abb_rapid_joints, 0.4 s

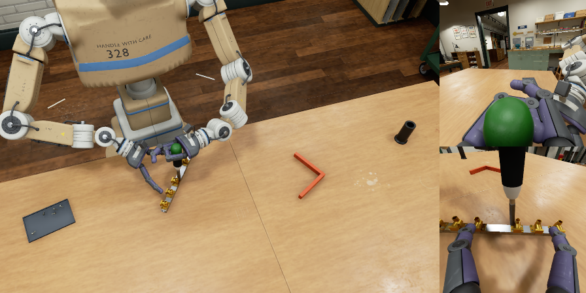R joints 51 37 -84 107 -4 -29 151, 463 -36 51, 59 66 -46, 74 -67 0, 126, tips 0 -75 146, 0 74 146. L joints 48 10 -42 67 -43 22 119, 497 -75 186, 18 -98 3, -98 -18 -2, 0, tips 0 4 140, 0 19 68. Torso joints 432. Base. Camera 1150 -151 1131, -54 24 -81, 40 92 1
T_ROB_R: MoveAbsJ [50.8,36.9,-83.8,107.3,-3.9,-29.1,150.9], vmax, fine, tool0;
T_ROB_R: g_MoveTo 126.1;
T_ROB_R: Set_thumb [0.0,-74.9,145.8];
T_ROB_R: Set_index [0.0,73.9,146.3];
T_ROB_L: MoveAbsJ [47.8,10.1,-41.8,66.6,-43.2,21.8,119.3], vmax, fine, tool0;
T_ROB_L: g_MoveTo 0.0;
T_ROB_L: Set_thumb [0.0,3.7,139.8];
T_ROB_L: Set_index [0.0,18.7,67.6];
Set_torso [431.9];
Set_base [0.0,0.0,0.0];

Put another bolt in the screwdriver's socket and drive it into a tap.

T_ROB_R: MoveAbsJ [50.9,36.9,-83.7,107.2,-4.0,-29.0,151.0], vmax, fine, tool0;
T_ROB_R: Set_thumb [0.0,-74.8,145.8];
T_ROB_R: Set_index [0.0,74.2,146.2];
T_ROB_L: MoveAbsJ [47.9,9.9,-42.3,65.4,-43.2,22.3,118.6], vmax, fine, tool0;
T_ROB_L: Set_thumb [0.0,-3.1,138.1];
T_ROB_L: Set_index [-2.0,-10.2,19.8];
Set_base [0.0,-0.2,0.0];
